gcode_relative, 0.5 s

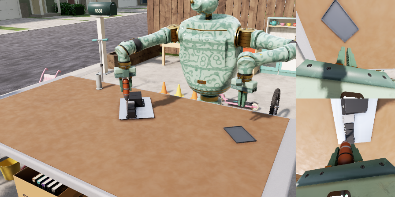R 637 -237 163, 1 1 -100, -71 71 0, 35. L 468 337 133, 0 0 -100, -26 -97 0, 7. Base. Camera 1736 634 662, -77 -51 -37, -54 84 -3

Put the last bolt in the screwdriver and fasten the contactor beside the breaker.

T1 G91 G1 X0.5 Y-0.2 Z-1.0 A0.0 B0.0 C0.0 S0.0
T2 G91 G1 X0.0 Y0.0 Z0.0 A0.0 B0.0 C0.0 S8.6
